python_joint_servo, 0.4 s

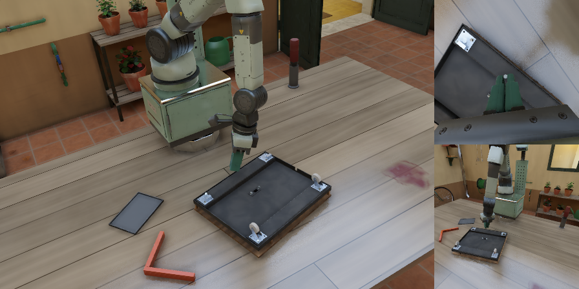R joints -22 44 -12 128 -16 17 -34, 340 -15 93, -7 -25 -97, -89 46 -6, 6. Camera 1191 -469 869, -73 35 -58, 48 87 -9
arm.servo_j([-0.381, 0.760, -0.216, 2.242, -0.288, 0.289, -0.587])
arm.gripper.move(0.006)

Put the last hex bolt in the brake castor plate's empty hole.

arm.servo_j([-0.594, 0.768, -0.129, 2.204, -0.374, 0.377, -0.620])
arm.gripper.move(0.000)
